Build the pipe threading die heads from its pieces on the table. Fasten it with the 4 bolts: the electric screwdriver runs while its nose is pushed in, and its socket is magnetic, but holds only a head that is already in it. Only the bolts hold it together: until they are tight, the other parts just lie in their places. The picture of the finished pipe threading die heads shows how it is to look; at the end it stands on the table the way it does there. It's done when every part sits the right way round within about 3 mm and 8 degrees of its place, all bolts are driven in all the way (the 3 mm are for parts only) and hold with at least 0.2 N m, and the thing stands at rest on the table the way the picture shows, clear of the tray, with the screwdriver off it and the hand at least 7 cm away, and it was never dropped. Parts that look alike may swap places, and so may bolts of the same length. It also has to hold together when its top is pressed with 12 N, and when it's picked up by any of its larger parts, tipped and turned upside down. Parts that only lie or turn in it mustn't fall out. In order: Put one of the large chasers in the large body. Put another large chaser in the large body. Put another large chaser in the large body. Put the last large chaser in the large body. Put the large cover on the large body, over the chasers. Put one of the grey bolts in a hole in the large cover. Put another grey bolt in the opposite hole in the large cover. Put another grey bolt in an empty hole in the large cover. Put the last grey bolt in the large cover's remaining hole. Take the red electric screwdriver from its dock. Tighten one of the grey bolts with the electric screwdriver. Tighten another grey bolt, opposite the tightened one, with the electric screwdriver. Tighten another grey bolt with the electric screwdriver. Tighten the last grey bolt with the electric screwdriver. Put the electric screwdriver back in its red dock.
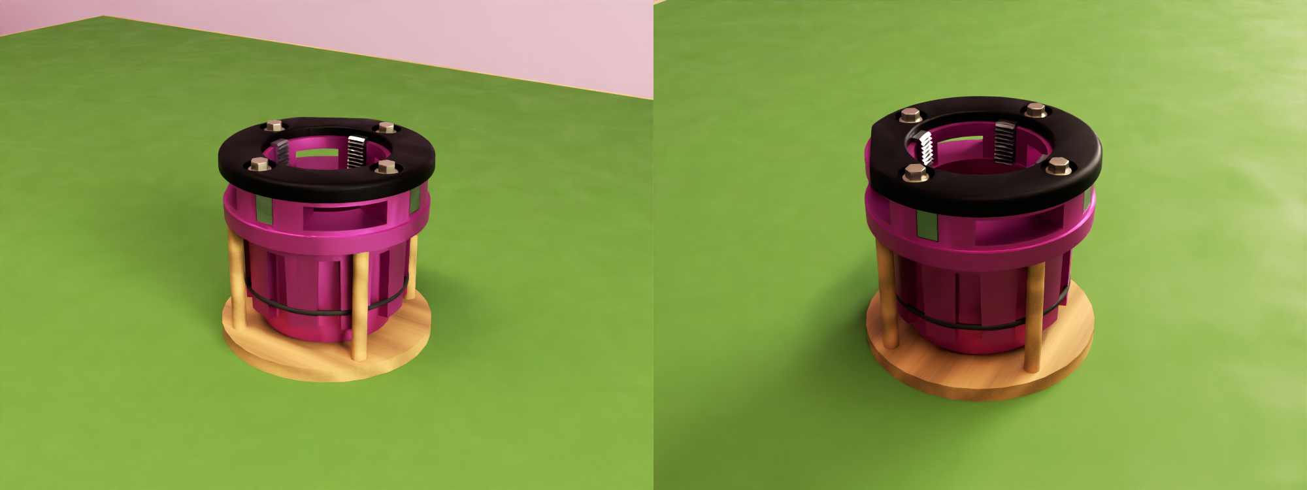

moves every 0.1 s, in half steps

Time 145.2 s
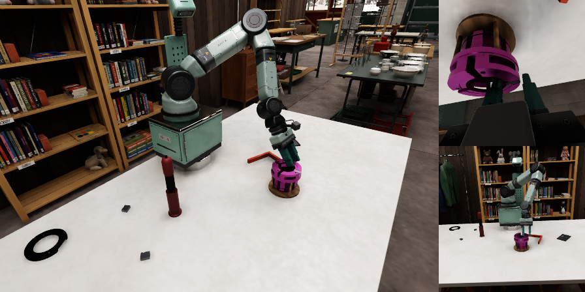C529 R571630444541584464567499574033e535514511

hold
hold
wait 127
R500494500
R500488500500500500507
R500474500
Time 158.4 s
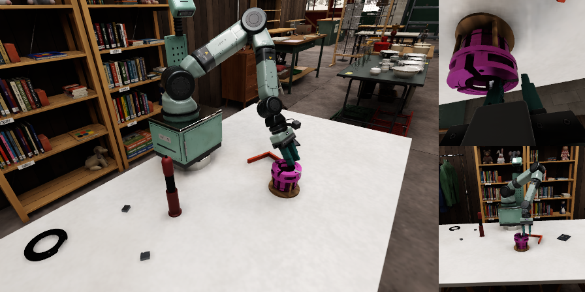C529 R571629445541584464567499574037e534513511

R498462494500504500500
R491452465509524496500
R478452431518546491500
R467458407524562486500
R457468399528568484500
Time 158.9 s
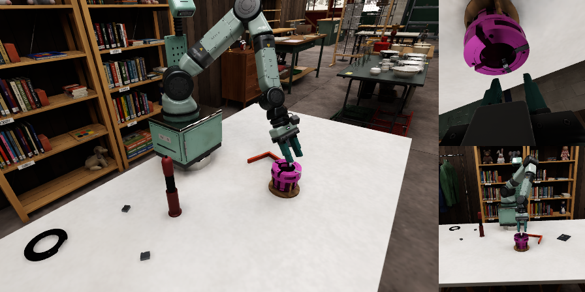C529 R567618433536585462584488552040e527499495

R453478399525568483500
R447482398524568482500
R442488404521568481500
R437490405519566482500
R434492412519564482500
